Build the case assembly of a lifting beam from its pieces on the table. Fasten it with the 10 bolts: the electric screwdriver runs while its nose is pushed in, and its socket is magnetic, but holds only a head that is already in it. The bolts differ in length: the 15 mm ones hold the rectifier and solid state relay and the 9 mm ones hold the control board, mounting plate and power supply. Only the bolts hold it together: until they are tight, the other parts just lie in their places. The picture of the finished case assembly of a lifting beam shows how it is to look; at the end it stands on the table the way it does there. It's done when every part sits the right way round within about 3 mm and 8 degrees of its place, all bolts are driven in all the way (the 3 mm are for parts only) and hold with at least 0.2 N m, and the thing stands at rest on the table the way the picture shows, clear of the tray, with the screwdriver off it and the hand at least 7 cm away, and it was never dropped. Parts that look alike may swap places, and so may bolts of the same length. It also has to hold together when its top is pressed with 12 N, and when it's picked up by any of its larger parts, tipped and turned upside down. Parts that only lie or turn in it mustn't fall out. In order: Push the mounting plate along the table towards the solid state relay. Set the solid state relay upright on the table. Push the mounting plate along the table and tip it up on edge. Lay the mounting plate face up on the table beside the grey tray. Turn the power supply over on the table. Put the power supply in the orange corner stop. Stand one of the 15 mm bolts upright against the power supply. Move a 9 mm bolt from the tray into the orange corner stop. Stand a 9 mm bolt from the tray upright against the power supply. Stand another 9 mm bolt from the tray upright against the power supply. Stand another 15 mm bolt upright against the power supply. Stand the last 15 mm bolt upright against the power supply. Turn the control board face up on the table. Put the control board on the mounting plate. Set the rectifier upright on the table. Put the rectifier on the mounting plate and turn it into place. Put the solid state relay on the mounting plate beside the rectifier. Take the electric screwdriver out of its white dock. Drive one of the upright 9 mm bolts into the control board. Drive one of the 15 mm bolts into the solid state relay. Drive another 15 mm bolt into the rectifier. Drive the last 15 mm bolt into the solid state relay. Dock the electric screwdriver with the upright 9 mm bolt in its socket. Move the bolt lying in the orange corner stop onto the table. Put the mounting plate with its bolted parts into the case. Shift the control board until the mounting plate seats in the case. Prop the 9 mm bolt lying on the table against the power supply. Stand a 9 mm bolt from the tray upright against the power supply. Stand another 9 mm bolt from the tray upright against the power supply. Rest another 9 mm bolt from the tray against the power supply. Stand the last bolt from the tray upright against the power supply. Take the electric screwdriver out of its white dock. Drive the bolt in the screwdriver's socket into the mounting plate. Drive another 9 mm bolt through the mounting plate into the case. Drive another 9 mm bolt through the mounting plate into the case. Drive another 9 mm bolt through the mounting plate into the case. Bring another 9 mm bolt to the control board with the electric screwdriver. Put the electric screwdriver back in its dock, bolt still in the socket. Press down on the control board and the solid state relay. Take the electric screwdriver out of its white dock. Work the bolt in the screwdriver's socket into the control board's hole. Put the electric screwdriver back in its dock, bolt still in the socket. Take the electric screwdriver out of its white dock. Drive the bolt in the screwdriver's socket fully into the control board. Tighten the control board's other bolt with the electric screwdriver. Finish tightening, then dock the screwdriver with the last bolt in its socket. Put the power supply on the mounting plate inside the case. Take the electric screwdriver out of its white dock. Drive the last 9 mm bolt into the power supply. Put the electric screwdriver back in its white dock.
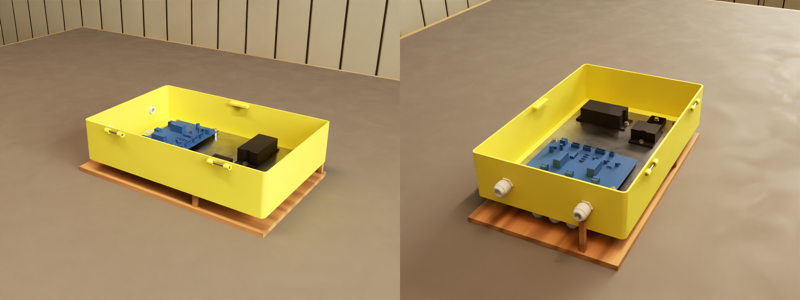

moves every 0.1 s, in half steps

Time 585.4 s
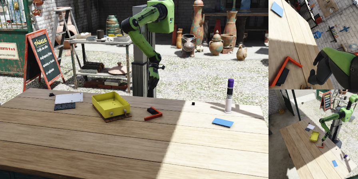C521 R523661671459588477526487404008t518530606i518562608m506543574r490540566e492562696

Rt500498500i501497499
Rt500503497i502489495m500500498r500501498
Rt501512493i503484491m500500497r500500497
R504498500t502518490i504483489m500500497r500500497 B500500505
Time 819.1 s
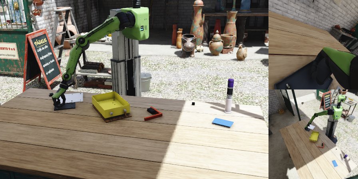C521 R363703696509598485426497432000t518541605i519554607m507544566r490542558e402601762

R500484500502500499500
R500474500504502498500
R500468500504502498500
R500464500507500497500t501502499i501498499
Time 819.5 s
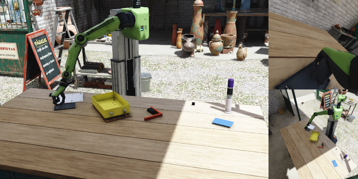C521 R363698696510599487426498433000t518541605i519555608m507544566r490542558e400594759

R500462500509498491500
R500466500511492481500
R500468500512488474500
R498466501510486471500
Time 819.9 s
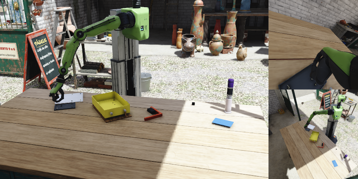C521 R364691697521598495430512430000t518542605i520554608m507544566r490542558e399586754

R498462501509486472500
R500458500508486474500
R500452500507488477500
R500450500505490478500
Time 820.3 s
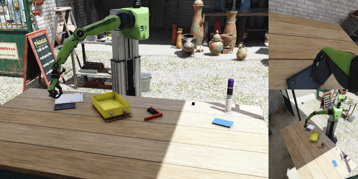C521 R364682697539592503440528425000t518542605i520554608m507544566r490542558e399585752

R500452500504490480500
R502458499504492485500i500497498
R501466502504494489500
R501480502
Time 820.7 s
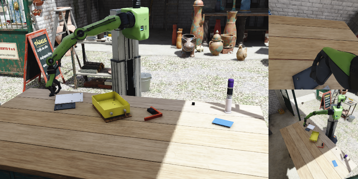C521 R364673697549587509448537423000t518541605i519554608m507544566r490542558e400584751

hold
hold
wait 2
B500500501
R506500495500498500500 B500500508
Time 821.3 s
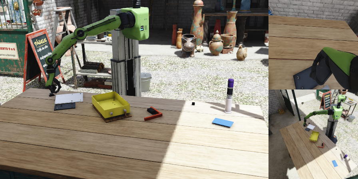C521 R364672697549586509449537422000t518541605i519554608m507544566r490542558e400584751

R519500480500496500500 B500500522
R542498458500492500500 B500500540
R563498441500488500500 B500500555
R574498441500486500500 B500500565
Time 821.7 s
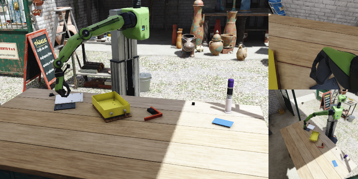C521 R391672674547586518465537414000t518541605i519554608m507544566r490542558e410582737

R565500456501488502500 B500500571
R549498472500490500500 B500500574
R531498485 B500500573
R511498495 B500500567
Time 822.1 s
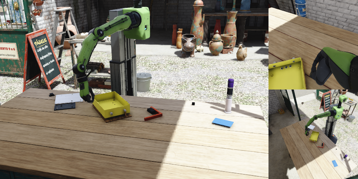C521 R435672653541586530488537408000t518541605i519554608m507544566r490542558e435579717

R486500507500502500500 B500500557
R460502514500506500500 B500500545
R439502520500510500500 B500500529
R421500524499512498500
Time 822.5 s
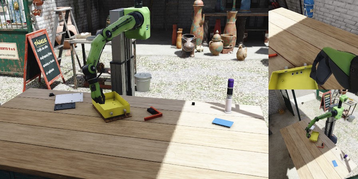C521 R447672649538586533495538407000t518541605i519554608m507544566r490542558e448580712

R414500528499514498500
R423500525500512500500
R453498518500508500500
R479498508
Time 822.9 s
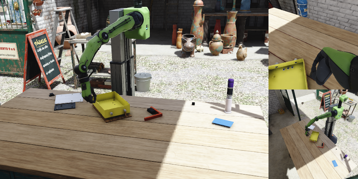C521 R434672653541586529488537408000t518541605i519554608m507544566r490542558e443584717

R495500503
hold
R500500500t500502500
hold
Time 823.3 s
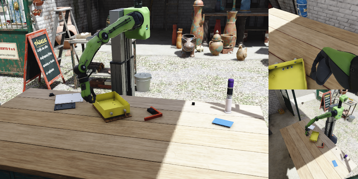C521 R433672653541586529488537408000t518541605i519554608m507544566r490542558e442584717

hold
hold
hold
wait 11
R502500499
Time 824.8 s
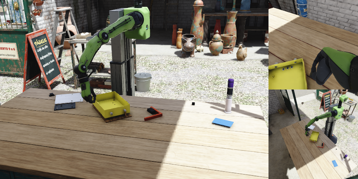C521 R433672653541586529488537408000t518541606i519554607m507544566r490542558e442584717

R515504484493502499500
R532510465485502496500
R551514449478504495500t501503498i500498499
R563516441473504495500
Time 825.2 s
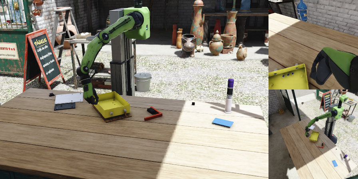C521 R439674647543588521487529405000t518541606i519554607m507544566r490542558e444586717

R575516438471506494500
R582516439472508491500
R591514444473510489500
R594512451476508487500
